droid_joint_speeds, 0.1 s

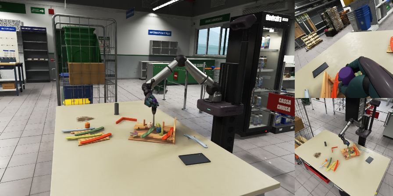R joints 27 52 10 77 58 78 -55, 574 17 200, -44 75 -50, 87 49 -3, 0, tips 16 40 122, 23 55 124, 6 56 124, -10 43 56, -22 42 51. Torso joints 643. Base. Camera 1203 1310 573, -38 -90 -22, -92 39 3

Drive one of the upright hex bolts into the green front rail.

[0.00, 0.00, 0.00, 0.00, 0.00, 0.00, 0.00, 1.00, 0.000, 0.000, 0.000, 0.000, 0.000, 0.000, 0.000, 0.000, 0.000, 0.000, 0.000, 0.000, 0.000, 0.000, 0.000, 0.000, 0.000, 0.000, 0.00]
